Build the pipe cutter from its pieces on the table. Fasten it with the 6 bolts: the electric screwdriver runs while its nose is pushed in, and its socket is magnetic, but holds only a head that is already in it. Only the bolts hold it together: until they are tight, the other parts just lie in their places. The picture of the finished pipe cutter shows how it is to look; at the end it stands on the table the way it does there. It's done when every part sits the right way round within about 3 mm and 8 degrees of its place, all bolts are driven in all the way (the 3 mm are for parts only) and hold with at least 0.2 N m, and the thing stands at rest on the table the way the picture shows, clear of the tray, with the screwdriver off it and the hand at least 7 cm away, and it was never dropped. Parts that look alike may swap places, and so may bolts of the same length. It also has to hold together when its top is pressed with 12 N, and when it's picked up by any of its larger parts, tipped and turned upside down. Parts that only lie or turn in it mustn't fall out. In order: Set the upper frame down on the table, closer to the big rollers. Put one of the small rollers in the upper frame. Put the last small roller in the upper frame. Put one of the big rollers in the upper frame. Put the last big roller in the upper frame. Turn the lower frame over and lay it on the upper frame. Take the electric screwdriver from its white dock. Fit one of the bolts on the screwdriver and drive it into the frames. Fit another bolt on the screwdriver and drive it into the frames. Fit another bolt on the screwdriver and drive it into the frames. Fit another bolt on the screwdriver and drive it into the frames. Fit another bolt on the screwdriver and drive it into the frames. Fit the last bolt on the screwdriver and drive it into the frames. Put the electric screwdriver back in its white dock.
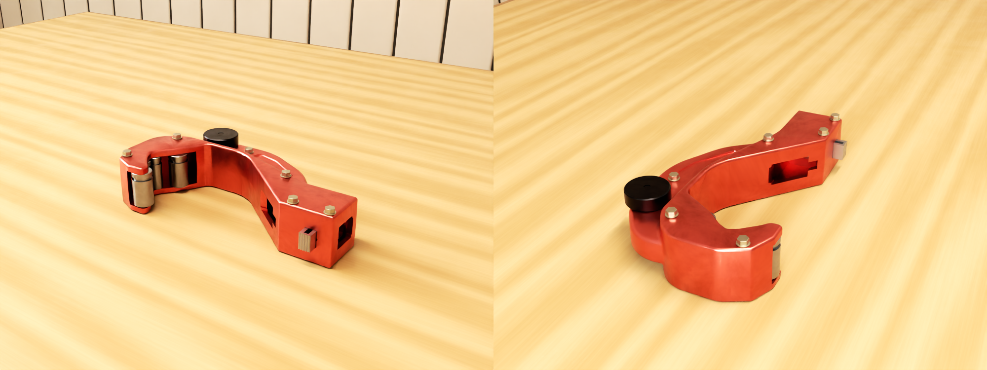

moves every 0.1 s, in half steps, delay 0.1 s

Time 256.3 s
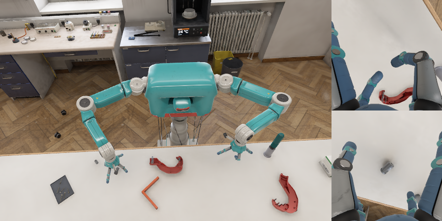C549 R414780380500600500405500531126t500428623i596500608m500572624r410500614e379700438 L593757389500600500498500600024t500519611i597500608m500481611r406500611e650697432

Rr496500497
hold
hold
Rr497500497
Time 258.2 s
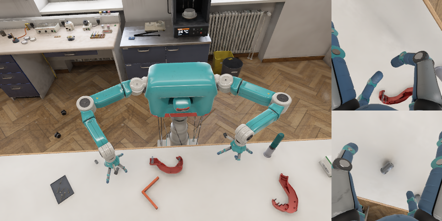C549 R414780380500600500405500531121t500433623i596500608m500567624r407500612e379700438 L593757389500600500498500600024t500519611i597500608m500481611r406500611e650697432

R496512504t500507500m500489500
R497512503m500489500
R497512503t500505500m500489500
R497510503500498500500t500505500m500489499
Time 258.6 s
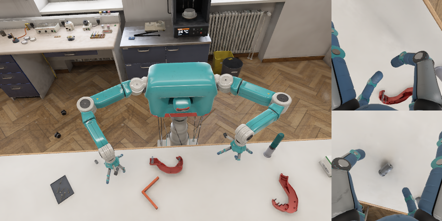C549 R412784381500600500405500530095t500445623i596500608m500553623r407500612e379702438 L593757389500600500498500600024t500519611i597500608m500481611r406500611e650697432

R496510502t500507500m500489496
R496512502t500508500m500488493
R497516500t500508500m500487489
R499518501t500508497m500488491
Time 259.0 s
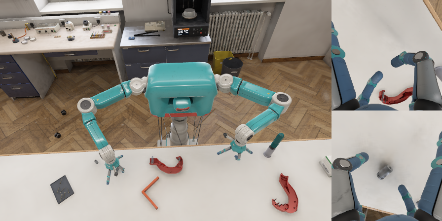C549 R412787381500600500405500530074t500452623i596500608m500540620r407500612e379703438 L593757389500600500498500600024t500519611i597500608m500481611r406500611e650697432

R500520500t500508495m500489494
R500520500t500510492m500491498
R499518501t500512490m500495499
Rt500511493m500496500
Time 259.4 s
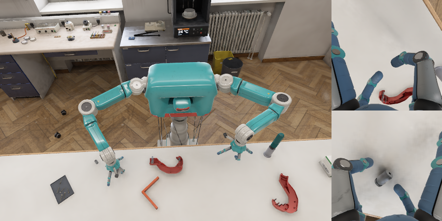C549 R412792381500600500405500530050t500463619i596500608m500526611r407500612e380706437 L593757389500600500498500600024t500519611i597500608m500481611r406500611e650697432

Rt500508496
Rt500506499
Rt500505499
Rt500499500i499500501m500491495r497500498
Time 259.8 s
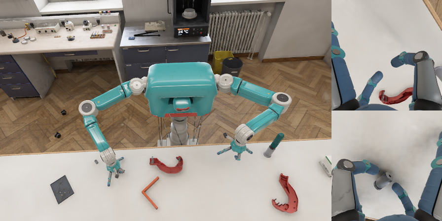C549 R411793381500600500404500530035t500474612i596500608m500522611r407500612e380707437 L593757389500600500498500600024t500519611i597500608m500481611r406500611e650697432

Rt500502500i501500500m500499500r497500497
Rm500501501r497500497
hold
Rt500504500m500497501
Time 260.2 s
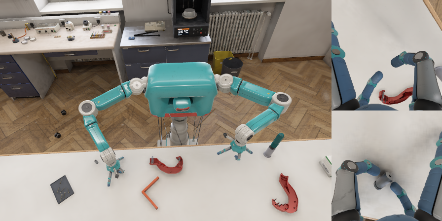C549 R411793381500600500404500530029t500477611i597500608m500519610r405500610e380707437 L593757389500600500498500600024t500519611i597500608m500481611r406500611e650697432

Rt500505500m500495500
Rt500505500
Rt500505500m500495500
Rt500504500m500495500
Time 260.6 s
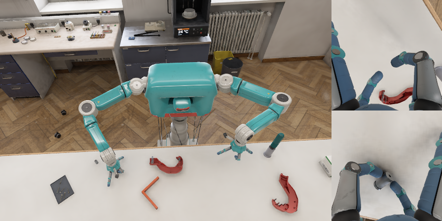C549 R411793381500600500404500530022t500482611i597500608m500517611r404500609e380707437 L593757389500600500498500600024t500519611i597500608m500481611r406500611e650697432

Rt500504500m500495500
Rt500504500m500495500
Rt500502498i499500501m500497498
Rt500506495i497500503m500490492r503500503
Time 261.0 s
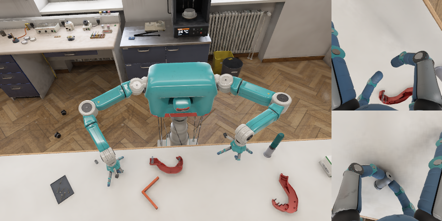C549 R411793381500600500404500530014t500486612i597500608m500513612r404500609e380707437 L593757389500600500498500600024t500519611i597500608m500481611r406500611e650697432

Rt500509492i495500504m500484487r505500504
Rt500510492i494500505m500483487r505500504
Rt500511492i495500504r505500504
Ri495500504r505500504
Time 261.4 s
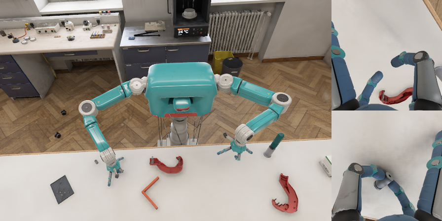C549 R411793381500600500404500530013t500486611i592500612m500512611r408500612e380707437 L593757389500600500498500600024t500519611i597500608m500481611r406500611e650697432

Ri495500504r506500504
Ri494500504r506500504
Rr506500504
Rm500482487r506500503
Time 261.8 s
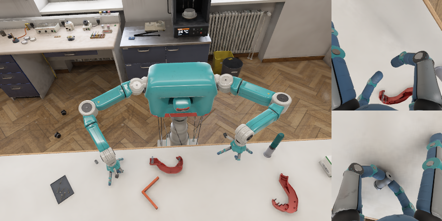C549 R411793381500600500404500530013t500487611i587500616m500512611r414500616e380707437 L593757389500600500498500600024t500519611i597500608m500481611r406500611e650697432

Ri496500502r506500503
Ri495500503r505500503
Rr506500503
Ri495500503m500483486
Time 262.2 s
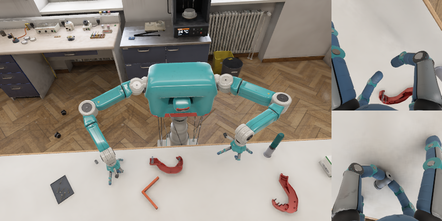C549 R411793381500600500404500530012t500486611i583500618m500512611r419500619e380707437 L593757389500600500498500600024t500519611i597500608m500481611r406500611e650697432

Ri496500502r504500502
Rr505500502
hold
Ri496500502 Lt500506505i497500503m500495505r499500500
Lt500520512i490500508m500479512r507500505
Lt500540514i482500513m500460514r515500510
Ri496500502 Lt500545507i479500512m500453507r519500511
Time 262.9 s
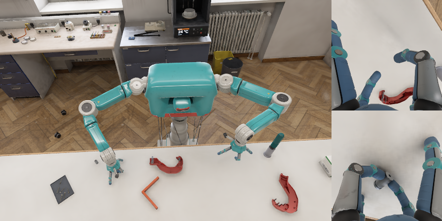C549 R411793381500600500404500530012t500486611i582500619m500512611r421500620e380707437 L593757389500600500498500600047t500531620i592500613m500470620r409500613e650697432

Lt500534500i484500508r515500508
Lt500518497m500481497
Ri495500502 Lm500492498r504500502
hold
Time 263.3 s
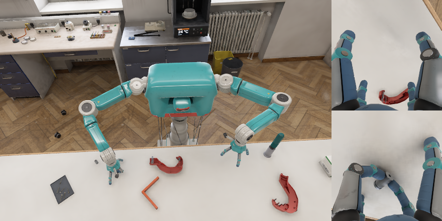C549 R411793381500600500404500530012t500486611i581500619m500512611r421500620e380707437 L593757389500600500498500600126t500571623i573500623m500429624r426500623e650697432

hold
Ri495500503
Rm500482485
hold
Ri496500502
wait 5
Lt500498501i496500502m500503501r503500501
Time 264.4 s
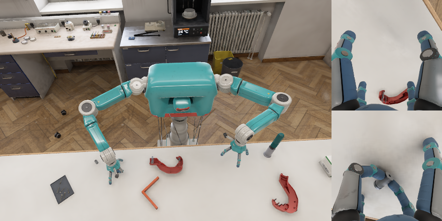C549 R411793381500600500404500530012t500486611i580500620m500512611r421500620e380707437 L593757389500600500498500600126t500573623i573500623m500427623r427500623e650697432

R500494503 Lt500493502i490500503m500510503r509500503
R499486501 Lt500488504i482500505m500518505r518500505
R500476500 Lt500484504i475500505m500524505r524500505
R500464500i497500501 L497494500500496503500t500486503i477500503m500522503r523500503
R501448501 L486492495500480508500t500480501i469500499m500531499r531500499
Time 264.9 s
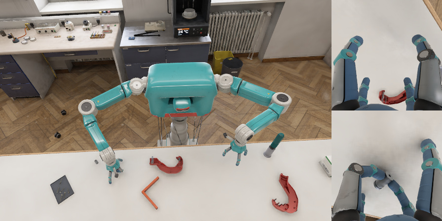C549 R411791381500600500404500530012t500486611i577500621m500512611r424500621e380706438 L593757389500600500498500600106t500561627i557500627m500442628r442500628e650697432

R510440501499502499500t500511492 L473492491501464514500t500487499i481500498m500519498r519500498
R530446500500510494500 L464490489502452518500t500485497i480500495m500521495r520500495
R552458499501520487500 L460488488505446521500t500489496i488500494m500513494r513500494
R572472495502528483500 L458488486508442524500t500500498i503500498m500498498r498500498
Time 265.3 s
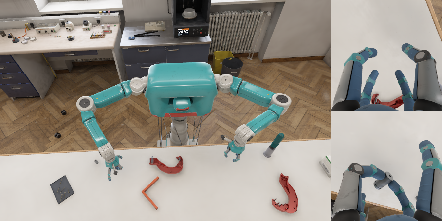C549 R414780381502600500406502533012t500486611i575500622m500512611r424500621e379701439 L587756387490600500474498597059t500542627i530500626m500469627r469500627e649698431

R587482493505532480500 L458490486511442524500t500493498i503500498m500498498r498500498
R594484491506534478500 L455490487514444523500t500502499i514500500m500486500r486500500
R596486493506534478500 L455490487514444523500t500497499i507500500m500492500r492500500
R595488494506534478500 L455490487517444523500t500509499i514500500m500485500r486500500
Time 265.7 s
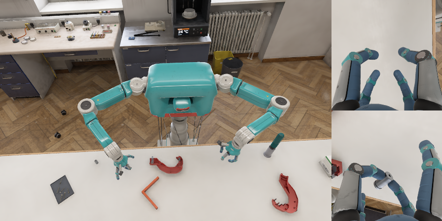C549 R432776379516599500417513554012t500486611i575500622m500512611r424500621e382703434 L577755384473596500438482576051t500535624i530500623m500471623r471500623e648701429

R595488494507532477500 L456490489520446523500t500502499i505500500m500495500r495500500
R596488493509532478500e528516466 L457490488522446523500t500510500i511500500m500489500r489500500
R596488490512532478500 L457490488525448523500t500503500i504500500m500496500r496500500e492508490
R596488493513532480500 L457490488527450524500t500506500i506500500m500494500r494500500
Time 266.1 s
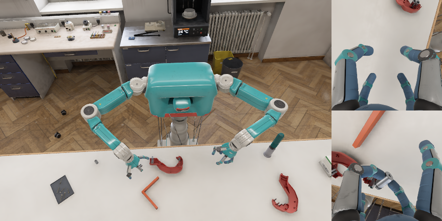C549 R454774377532595500435521573012t500486611i575500622m500512611r424500621e387707427 L567753381457590499418461541068t500541623i540500623m500460624r460500624e646705427

R596490495513532480500 L456488489528450523500t500499500i499500500m500501500r501500500
R596490495515532478500 L457488491531450523500i499500500
R595490494517530478500 L460488488534452522500t500495500i495500500m500505500r505500500
R595490497517530478500 L458488486535454524500t500498500i499500500m500502500r501500500
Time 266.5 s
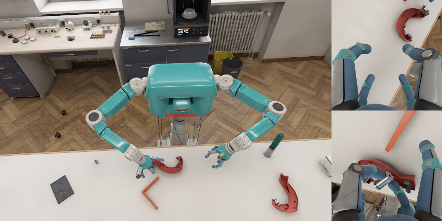C549 R475773375546589500459521588012t500486611i575500622m500512611r424500621e395712420 L557751378442582499418442499074t500544623i543500623m500456624r456500624e643707425

R595488497517530478500 L457488488537456525500t500493499i490500499m500510498r510500498
R593488496519528479500 L458488489538458524500t500484496i477500494m500523494r523500494
R592488494520526481500 L458490489541460524500t500482496i475500493m500524493r525500493
R585490493519524482500 L460496491542462522500t500476492i468500487m500531487r531500487
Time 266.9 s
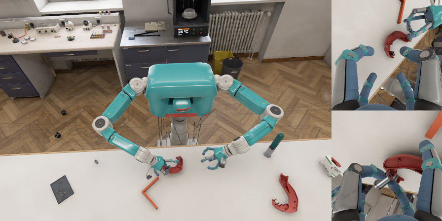C549 R496771374560580501482513598012t500486611i575500622m500512611r424500621e405718414 L548749375429570499437436456056t500536622i534500622m500466622r466500622e640711422

R570490494516520482500 L459504492536468519500t500503503i507500504m500493504r493500504
R551490498512514487500 L452514497522482512500t500509504
R533494500507508493500 L446524500507494504500r481500508
R516496501503504497500 L443532500
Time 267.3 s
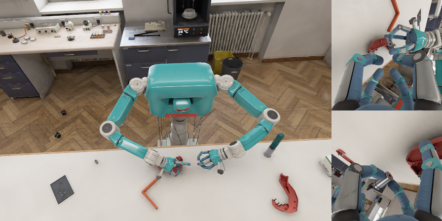C549 R512769372569572501497501600012t500486611i575500622m500512611r424500621e413723410 L538750373420560499458444429035t500527622i522500621m500478621r478500621e636716420

L446534500
L457528499i502500500
L473516500
L487506502
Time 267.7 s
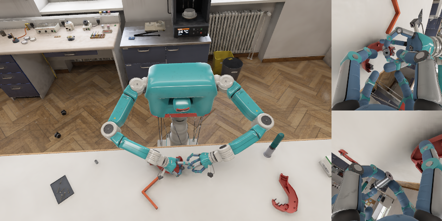C549 R514769372570571501499500600012t500486611i575500622m500512611r424500621e415724410 L527757372420560499459444428049t500532623i531500623m500469623r469500623e628721415

hold
hold
Rm500482484
hold
hold
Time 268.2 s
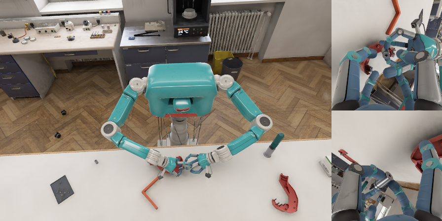C549 R514769372570571501499500600012t500486611i575500622m500512611r424500621e415724410 L525759372420560499459444428049t500532623i532500623m500469623r469500623e627721415

Rm500482485
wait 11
L493502502
L485510502
L479514502
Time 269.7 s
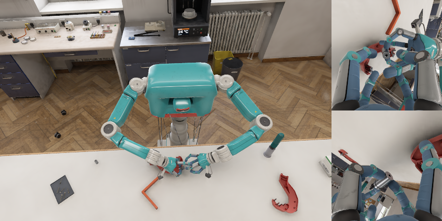C549 R514769372570571501499500600012t500486611i575500622m500512611r424500621e415724410 L525759372420560499459444428049t500532623i532500623m500469623r469500623e626721414

L477518501
L480516501
L482512502
L483508504
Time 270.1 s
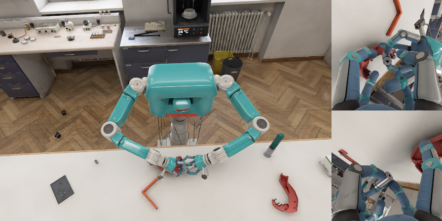C549 R514769372570571501499500600012t500486611i575500622m500512611r424500621e415724410 L520763372420560499458444428049t500532623i532500623m500469623r469500623e622724413

L483508504
L490504502
hold
hold
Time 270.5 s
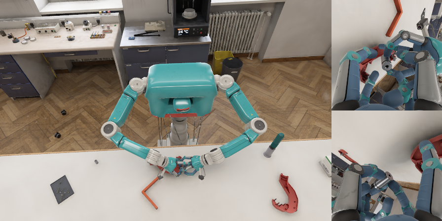C549 R514769372570571501499500600012t500486611i575500622m500512611r424500621e415724410 L517765372420560499459444428049t500532623i532500623m500469623r469500623e620725412

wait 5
Lt500499500i498500500m500502500r502500500
Lt500495500i495500500m500506500r505500500
L500498500i495500500
Lt500495500i495500500m500506500r505500500
Lt500495500i495500500m500506500r505500500
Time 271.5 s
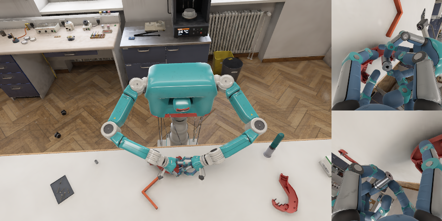C549 R514769372570571501499500600012t500486611i575500622m500512611r424500621e415724410 L517765372420560499459444428040t500527623i528500623m500474623r473500623e620725412

Lt500495500i495500500m500506500r505500500
Lt500495500i495500500m500506500r505500500
Lt500495500i495500500m500506500r506500500
Lt500495500i495500500m500506500r506500500
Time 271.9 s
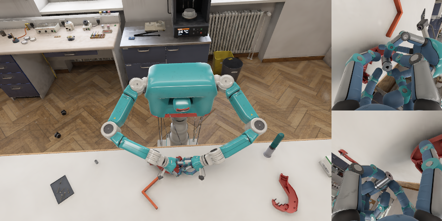C549 R514769372570571501499500600012t500486611i575500622m500512611r424500621e415724410 L517765372420560499459444428028t500522623i522500623m500480624r478500623e620725412

Lt500495500i495500500m500506500r506500500
Lt500495500i494500500m500506500r506500500
Lt500495500i494500499m500506499r506500499
Lt500495500i494500499m500502499r506500499
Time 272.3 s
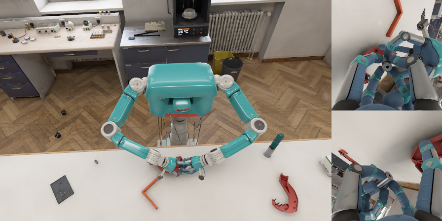C549 R514769372570571501499500600012t500486611i575500622m500512611r424500621e415724410 L517765372420560499459444428016t500516623i517500624m500486624r485500624e620725412

Lt500501500i495500500r502500500
Lt500498499i497500499m500505498r503500499
Lt500493496i492500495m500512494r510500495
Lt500488494i486500492m500518491r516500491
Lt500488494i484500491m500519490r518500490
hold
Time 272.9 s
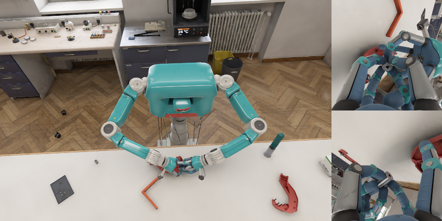C549 R514769372570571501499500600012t500486611i575500622m500512611r424500621e415724410 L517765372420560499458444428013t500514623i513500623m500488623r487500623e620725412

Rt500511492 Li485500492m500517491r516500491
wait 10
Rt500506496m500490493
Rt500500499m500499500
Rt500498500m500501500
Rt500497500m500503500
Rt500496500m500504500
Rt500492500i506500497m500510500r494500497
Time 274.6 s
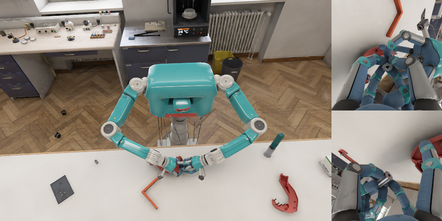C549 R514769372570571501499500600017t500483611i575500622m500513611r424500621e415724410 L517765372420560499458444428013t500514623i513500623m500488623r487500623e620725412

Ri514500493r489500494
Rt500497500i514500492m500506500r485500491
Ri511500493r487500492
Ri505500496r489500493
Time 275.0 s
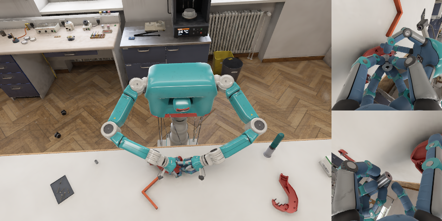C549 R514769372570571501499500600031t500477611i588500615m500522611r413500615e415724410 L517765372420560499459444428013t500514623i513500623m500488623r487500623e620725412

R496502502i505500496
R490506502 Lt500488494
R486508501r498500498
R483506501i504500497r496500497
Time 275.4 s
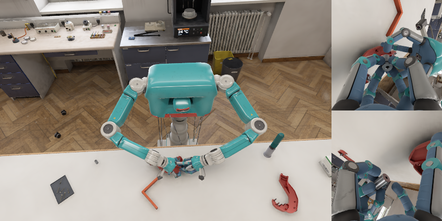C549 R512770372570571501499500600031t500478611i590500614m500522611r406500611e414724410 L517765372420560499458444428013t500514623i513500623m500488623r487500623e620725412

R477494501
R469478501i503500497r497500497
R462468500i503500497r499500499
R456462501i503500497
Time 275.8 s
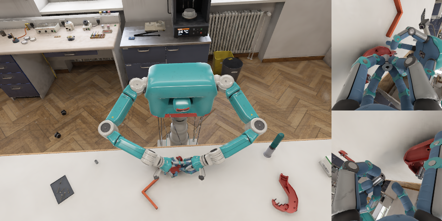C549 R507769372570571501499500600031t500478611i593500612m500522611r404500609e410724412 L517765372420560499459444428013t500514623i513500623m500488623r487500623e620725412

R460464502i505500495 Li485501492r516501491
R470474500i506500495 Li485501492r516501491
R482484502 Li485501492r516501491
Ri503500497 Li485501492r516501491
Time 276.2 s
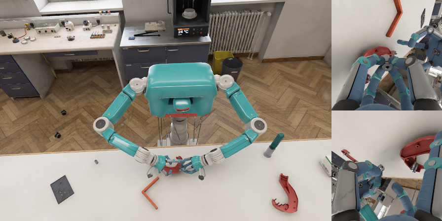C549 R499763372570571500499500600031t500478611i594500611m500522611r404500608e404720415 L517765372420560499459444428013t500514623i513500623m500488623r487500623e620725412

Li485501492r516501491
Ri501500499 Li485501492r516501491
Li485501492r516501491
Ri502500498 Li485501492r516501491
Ri503500498 Li485501492r516501491
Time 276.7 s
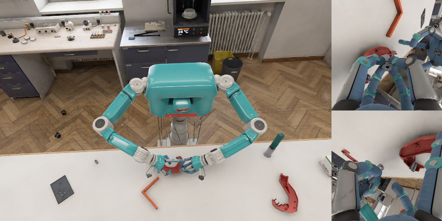C549 R499762372570571501499500600031t500478611i595500610m500522611r404500608e403719415 L517765372420560499459444428013t500514623i513500623m500488623r487500623e620725412

Li485501492r516501491
Ri502500498 Li485501492r516501491
Li485501492r516501491
Li485501492r516501491
Li485501492r516501491
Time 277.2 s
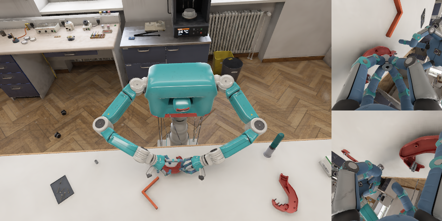C549 R499762372570571501499500600031t500478611i596500608m500522611r404500608e403719415 L517765372420560499459444428013t500514623i513500623m500488623r487500623e620725412

R496494502 L503494503i485501492r516501491
R486488504 L511488502i485501492r516501491
R473484506499500504500 L516486506497502494500i485501492r516501491
R457482512499500513500 L509488514489508482500i485501492r516501491
R441484517500500524500e471452511 L497494524483516468500i485501492r516501491
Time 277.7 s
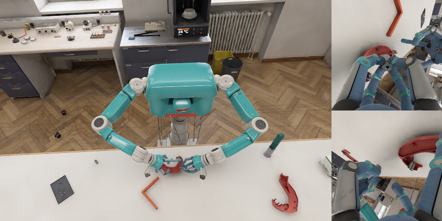C549 R496761372569572500499500600031t500478611i596500608m500522611r404500608e401718416 L519764373421562499457444429013t500514623i513500623m500488623r487500623e622723412

R429488522500500530500 L484502529481522458500i485501492r516501491
R422492526500500535500 L478508534481526453500i485501492r516501491
R418496531500500538500 L475508537479528451500i485501492r516501491
R418494531499500537500 L475508537482530451500i485501492m499517491r516501491
